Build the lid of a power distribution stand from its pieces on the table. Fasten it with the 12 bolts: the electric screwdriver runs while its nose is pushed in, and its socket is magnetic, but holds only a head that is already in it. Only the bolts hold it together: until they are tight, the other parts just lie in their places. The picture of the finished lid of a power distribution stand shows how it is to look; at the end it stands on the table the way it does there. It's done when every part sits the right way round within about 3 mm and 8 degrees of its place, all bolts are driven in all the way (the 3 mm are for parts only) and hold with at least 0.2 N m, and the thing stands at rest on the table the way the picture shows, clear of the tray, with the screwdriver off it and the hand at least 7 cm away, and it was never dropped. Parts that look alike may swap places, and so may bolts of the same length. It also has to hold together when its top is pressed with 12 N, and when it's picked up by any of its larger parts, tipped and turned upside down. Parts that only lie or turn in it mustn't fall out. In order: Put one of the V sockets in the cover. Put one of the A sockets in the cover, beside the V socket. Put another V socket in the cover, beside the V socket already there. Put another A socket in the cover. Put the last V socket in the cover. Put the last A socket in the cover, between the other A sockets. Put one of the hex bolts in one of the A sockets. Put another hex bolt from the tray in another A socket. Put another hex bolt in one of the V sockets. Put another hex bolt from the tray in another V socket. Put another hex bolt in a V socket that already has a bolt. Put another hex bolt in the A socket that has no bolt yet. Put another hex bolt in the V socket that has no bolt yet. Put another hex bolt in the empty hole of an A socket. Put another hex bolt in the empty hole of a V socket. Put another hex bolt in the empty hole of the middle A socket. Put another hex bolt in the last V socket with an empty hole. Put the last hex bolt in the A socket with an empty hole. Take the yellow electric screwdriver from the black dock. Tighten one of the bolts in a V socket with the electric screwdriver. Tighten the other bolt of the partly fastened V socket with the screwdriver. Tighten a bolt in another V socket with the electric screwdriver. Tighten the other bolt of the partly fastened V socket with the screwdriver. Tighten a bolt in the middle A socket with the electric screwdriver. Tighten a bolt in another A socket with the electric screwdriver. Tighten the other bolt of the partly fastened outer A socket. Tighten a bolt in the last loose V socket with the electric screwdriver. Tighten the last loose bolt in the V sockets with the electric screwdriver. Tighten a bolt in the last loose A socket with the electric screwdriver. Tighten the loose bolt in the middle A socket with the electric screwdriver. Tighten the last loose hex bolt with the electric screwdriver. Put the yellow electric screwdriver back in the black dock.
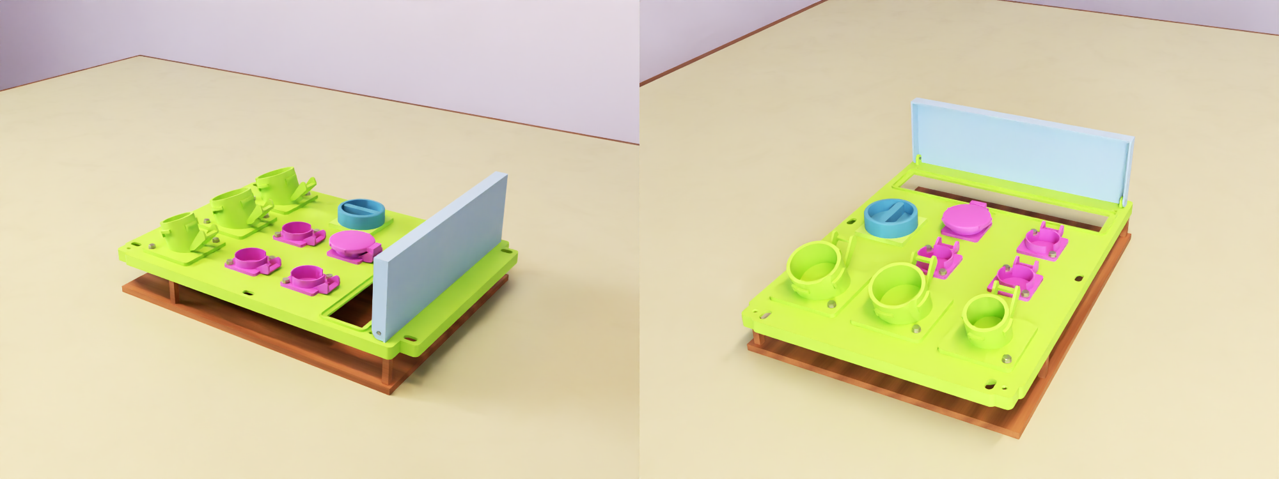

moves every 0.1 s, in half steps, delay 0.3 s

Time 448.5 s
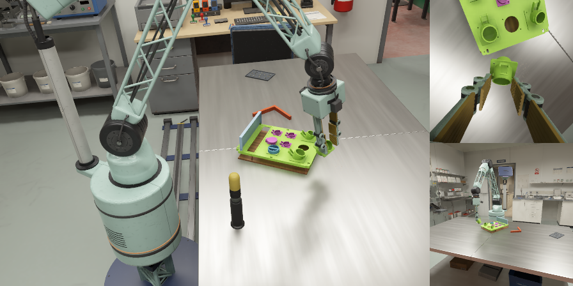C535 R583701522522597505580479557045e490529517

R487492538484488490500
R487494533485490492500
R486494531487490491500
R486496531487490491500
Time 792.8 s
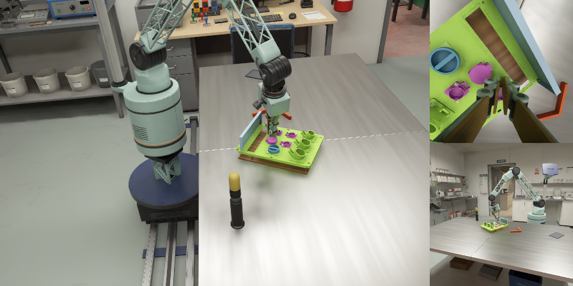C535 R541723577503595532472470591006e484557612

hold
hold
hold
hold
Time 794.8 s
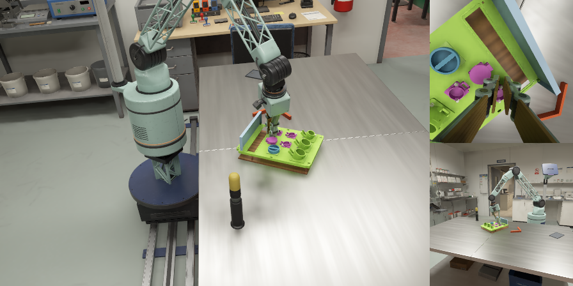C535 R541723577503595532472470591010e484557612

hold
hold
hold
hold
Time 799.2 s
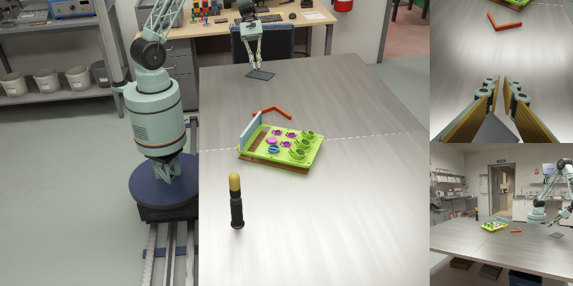C535 R539713732508574434400508497011e488546756

R487544587488484504500
R490548565493488504500
R495546538496494502500
R499538512
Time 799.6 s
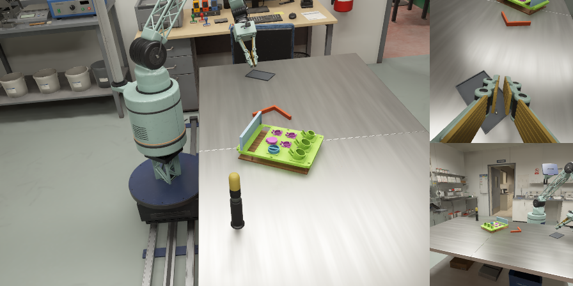C535 R537718753516567428402504482011e485557777

R501528502503498501500
R502518499
R500512500
R502508499
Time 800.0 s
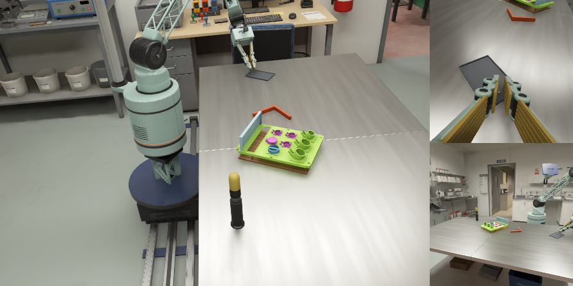C535 R535727761518564426402502478011e486567789

R502506499
R500506500
R498506501
R500506500
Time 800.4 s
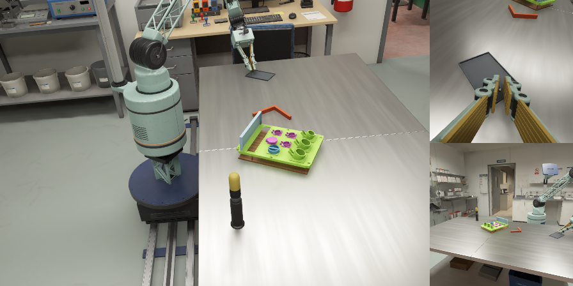C535 R536729760518565426403502477011e487569790

R500506500
hold
hold
hold
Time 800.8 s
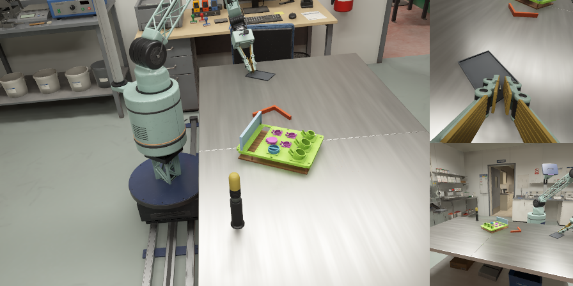C535 R536731760518565427403502477011e487569790

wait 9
R500500500500500500495
R500500500500500500495
R500500500500500500495
hold
hold
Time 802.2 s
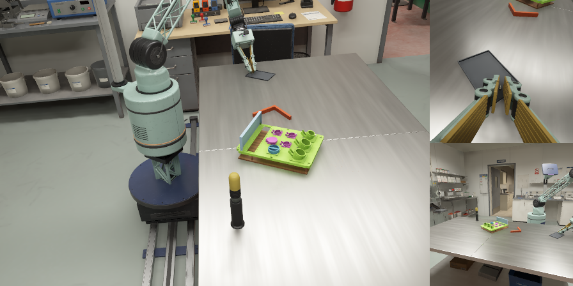C535 R536731760518566427403502477007e487569790

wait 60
R500496500
R500492500
R500484500
R501478497
R505466482502502499500
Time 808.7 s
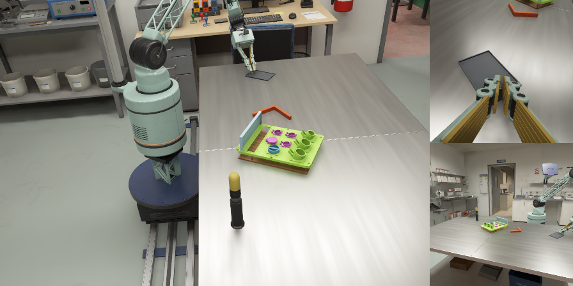C535 R536730760518565427403502477006e487569790

R510456462504506500500
R514456433509510500500
R519464412511512499500
R521472398511512499500
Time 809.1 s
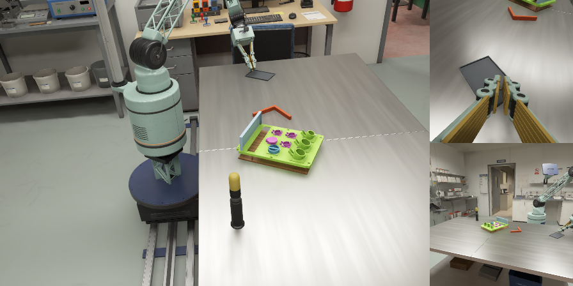C535 R536725758518566427402503478006e486565787

R520478396511514499500
R520482396513514498500
R522484395512514496500
R521486394513516496500
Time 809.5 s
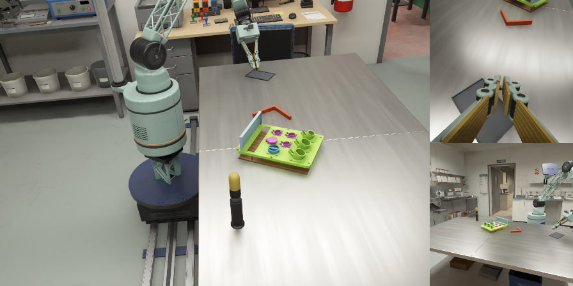C535 R540718739512572432401504487006e488554770

R518488393514516497500
R518488393514516497500
R517490395514516497500
R516490394514516497500
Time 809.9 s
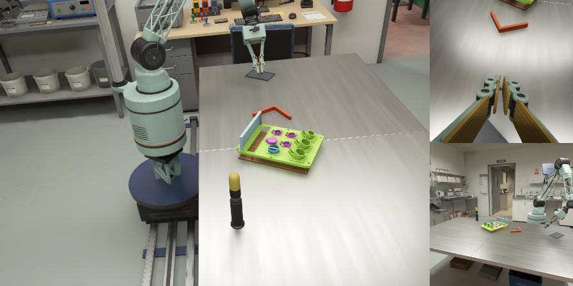C535 R544715717506579438400507499006e492546749

R516490389516516496500
R516490389516518496500
R513490391516518496500
R512492394515518495500
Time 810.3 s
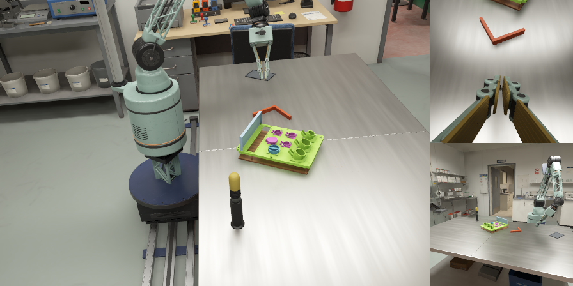C535 R547713694500585448401507512006e493539728

R508492395515518495500
R508494395516518496500
R507496396514516497500
R506494394514518497500
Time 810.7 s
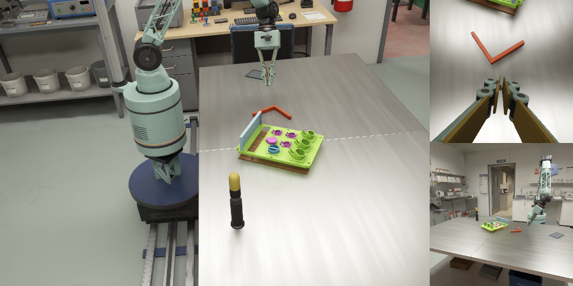C535 R550711672496592460404507526006e492535706

R506494394515518495500
R507494392515518495500
R509494393516518496500
R507496394516520496500
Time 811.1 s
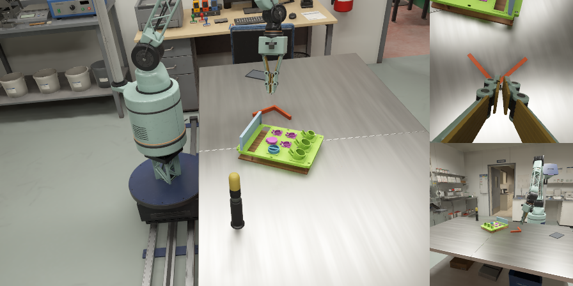C535 R551711649492596473408504539006e490534687

R504494391516520496500
R502494392516518496500
R502494392516518496500
R502496392516518496500
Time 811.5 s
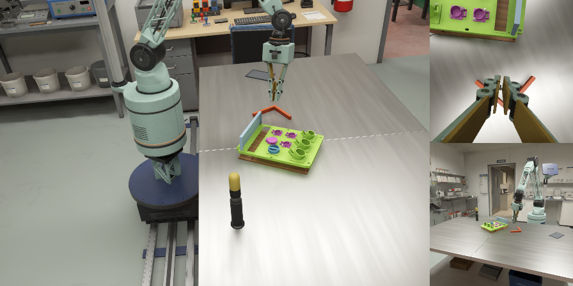C535 R552710627492599488415500552006e488535668

R502498387514518497500
R504500386514518497500
R503496389514518497500
R501496390513518496500
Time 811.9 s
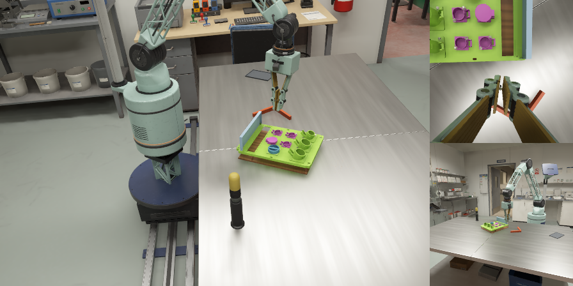C535 R552709604493600502422493562006e487539650

R498498392513518496500
R498500392513516496500
R496502393513516498500
R496502393513516498500
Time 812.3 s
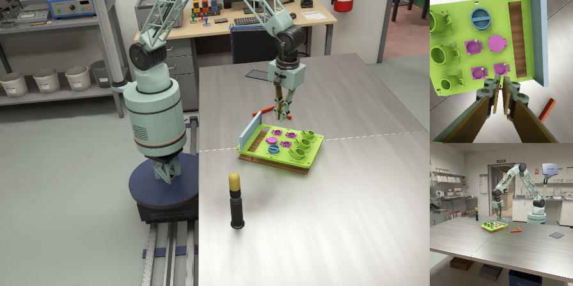C535 R552708581496599515431486571006e487547631

R497502390512514496500
R499506389512514496500
R499510394512514496500
R498514396510512497500
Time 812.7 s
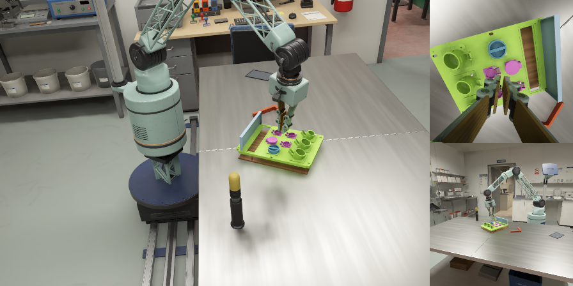C535 R551708558499597526439479577006e485557612

R499518398508512498500
R503530425508510498500
R508542462505508497500
R511542495
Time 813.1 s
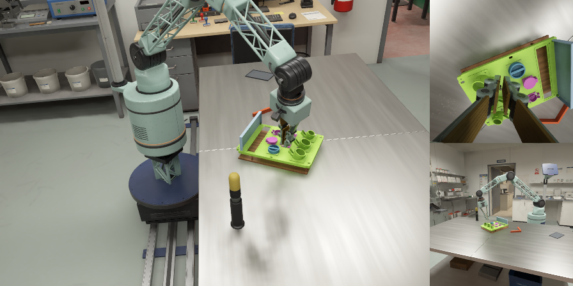C535 R550709536503594534446473580006e484572594

R512532510
R509520513
R505514511
R504512507
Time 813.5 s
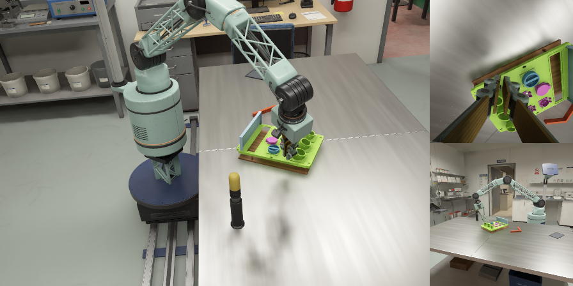C535 R551717529506592538449470581006e485584584

R503510505
hold
R501502502
hold
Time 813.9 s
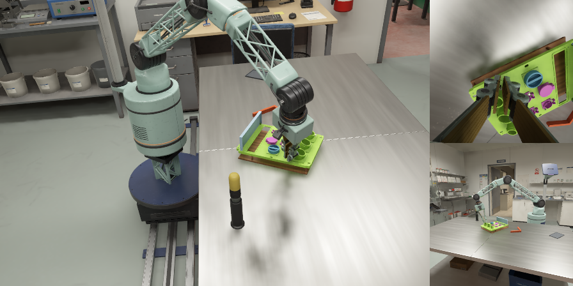C535 R553720531506593537449471581006e486584585

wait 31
R500504500
R503510501
R503510501
R501506502
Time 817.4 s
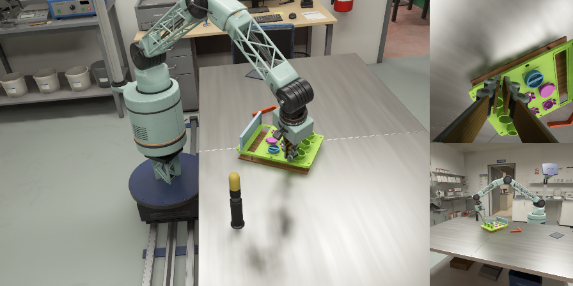C535 R553721531506593537449471581006e487584585

R498502501
R500504500501500497500
R500504500500500496500
R500502500499502494500
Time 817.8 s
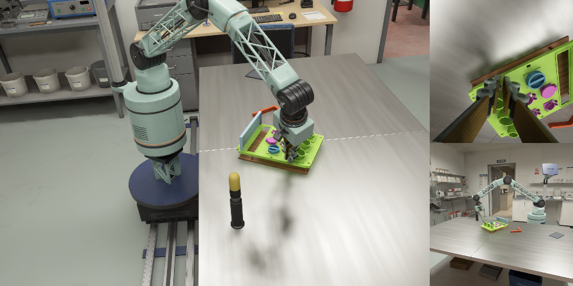C535 R553722531506593537449471581006e487585585

R500500500497502495500
R500500500497500495500
R499500503491500491500
R497502504484500486500
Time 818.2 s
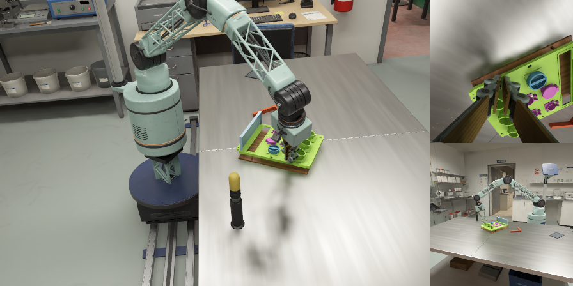C535 R553723531509592537449473582006e486584585

R496500506478500482500
R496500506475500481500
R496500504481502489500
hold
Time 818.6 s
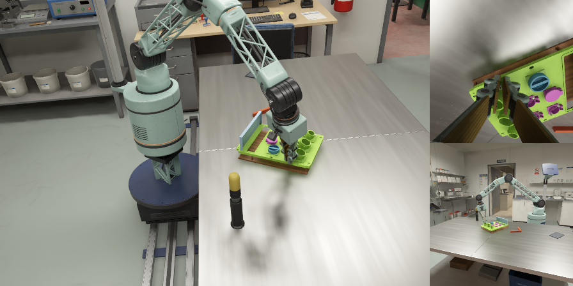C535 R553723532517594530447483583006e483578587

R502500499498500501500
hold
R500500500
hold
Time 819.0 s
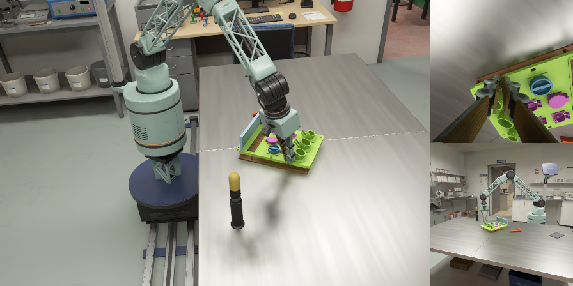C535 R552723532524595520447495585006e479568593

hold
hold
hold
R500500500500500500503
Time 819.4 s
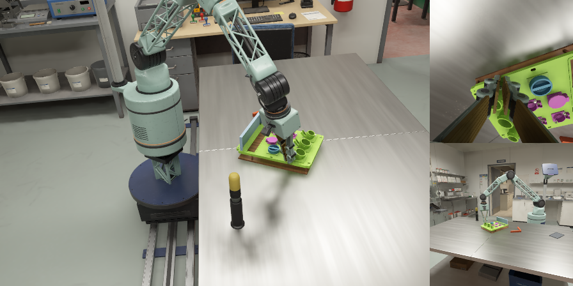C535 R552723532523595520447495585006e479568593

hold
hold
hold
hold
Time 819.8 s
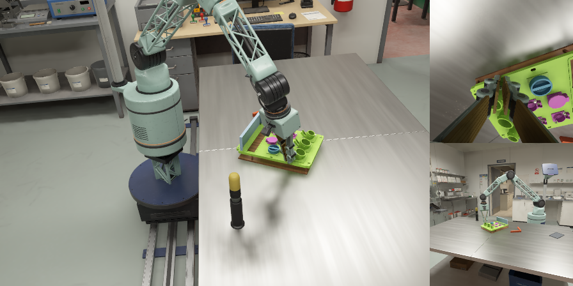C535 R552723532523595520447495585008e479569593

hold
hold
hold
hold
hold
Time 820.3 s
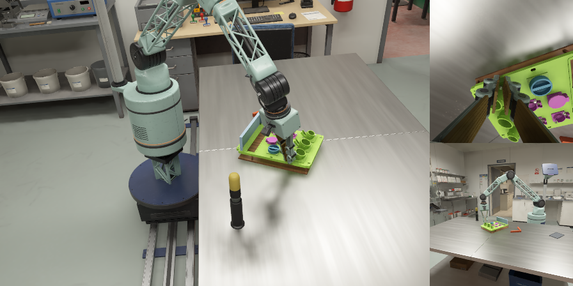C535 R552723532523595520447495585009e479569593

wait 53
R499498498
R496494497
R491490496
R487486491
R482480487500502500540
R477474485501508502540
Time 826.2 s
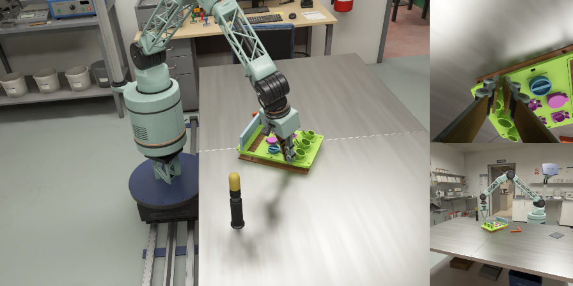C535 R552722532523595520447495585009e478568593

R471470481504516503540
R468468476505526506536
R467466469506532508500
R470464470506534508500
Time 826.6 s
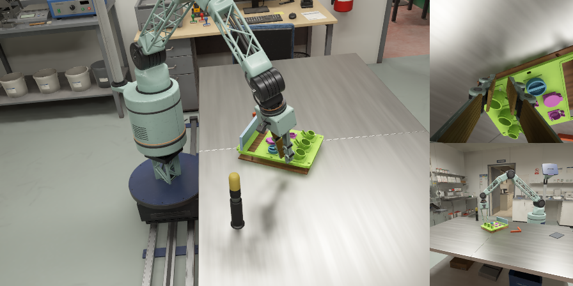C535 R548718529524595519450495587033e475566594

R471466470504536509500
R474470470504536509500
R475472472504536509500
R477474471506536508500
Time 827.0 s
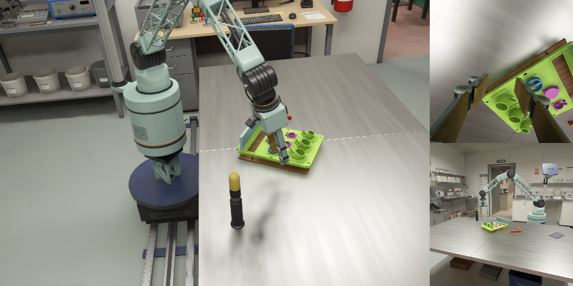C535 R540711523524595518472489595061e470563593

R479472470506536508500
R479474470504536509500
R481472471504536509500
R481474476504536507500
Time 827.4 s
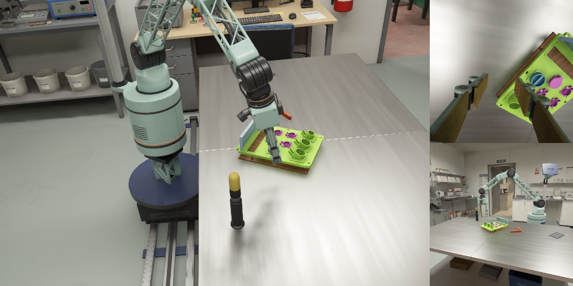C535 R535704517523596515499484599061e466561593

R480476474504536507500
R478476473504538507500
R480476472504538509500
R481476476504536509500
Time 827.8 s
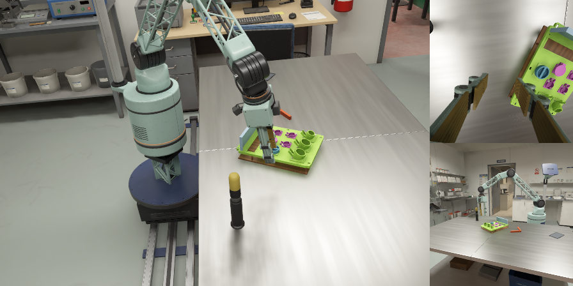C535 R530699512521597513526482595061e464560592

R485476474502536508500
R483480475502536508500
R484480472504536507500
R483480470504536507500
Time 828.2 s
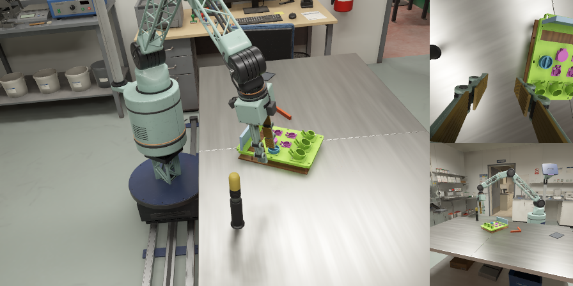C535 R526694507519598511552481583061e462560591

R481480471504538507500
R482476473502538508500
R481478476502536508500
R481478476501536506500
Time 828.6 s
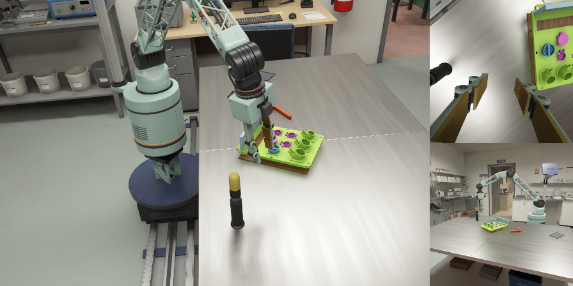C535 R522689502516598508573482566061e460561590

R480480474501538506500
R482480473501538506500
R484480472501536506500
R481482471501536506500
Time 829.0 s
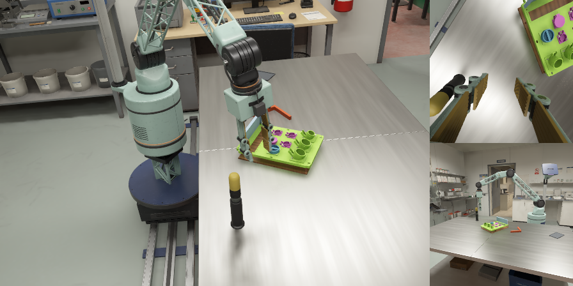C535 R518684497514599506589485543061e459561588

R481480471501536506500
R480480472499538507500
R480478472499538507500
R480478472498538505500
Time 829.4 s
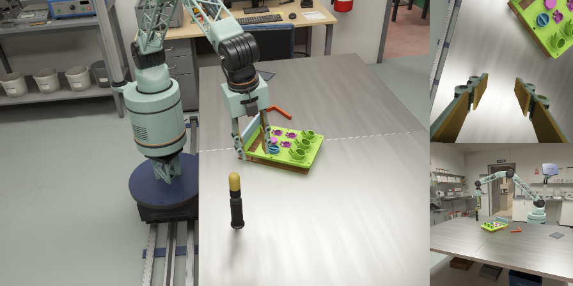C535 R515680491511599504598489517061e457562587

R482478469498536505500
R480478470498536505500
R480480468498536505500
R477480467497538504500
